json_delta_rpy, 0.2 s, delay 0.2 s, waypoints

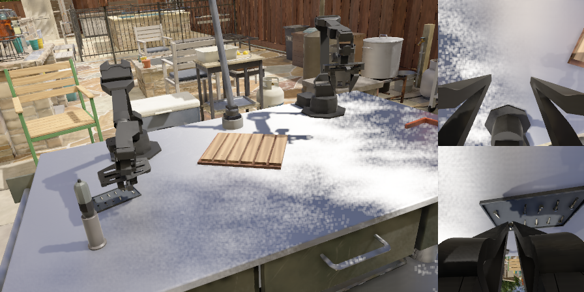R 407 -544 42, -57 -9 -82, 16 -99 0, 6. L 327 349 191, 7 -4 -100, -42 -91 0, 54. Camera 1384 -551 574, -86 29 -41, 35 93 -8

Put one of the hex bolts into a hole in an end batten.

{"right": {"position": {"x": 5.4, "y": 18.1, "z": 3.2}, "rotation": {"roll": 3.2, "pitch": -3.0, "yaw": 3.0}, "grip": 0.02}, "left": {"position": {"x": 0.3, "y": -0.3, "z": 0.3}, "rotation": {"roll": -0.1, "pitch": -0.1, "yaw": 0.0}}}
